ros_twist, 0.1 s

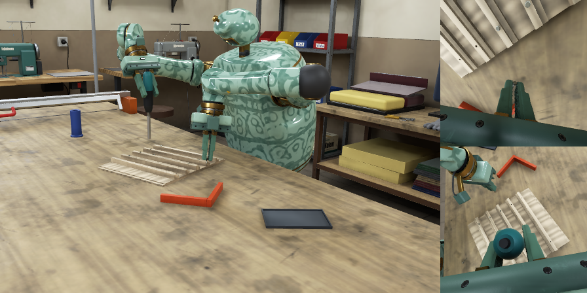R 568 27 226, 0 60 -80, 100 0 0, 30. L 499 246 66, 20 13 -97, -88 45 -12, 6. Base. Camera 1205 1282 439, -57 -78 -26, -81 58 2

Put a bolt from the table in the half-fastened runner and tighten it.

right_twist: {linear: {x: 0.000, y: 0.000, z: 0.000}, angular: {x: 0.00, y: 0.00, z: 0.00}}
right_gripper: {position: 0.001}
left_twist: {linear: {x: 0.065, y: -0.026, z: 0.040}, angular: {x: -1.16, y: 0.14, z: 0.40}}
left_gripper: {position: 0.000}
cmd_vel: {linear: {x: 0.000, y: 0.000}, angular: {z: 0.00}}
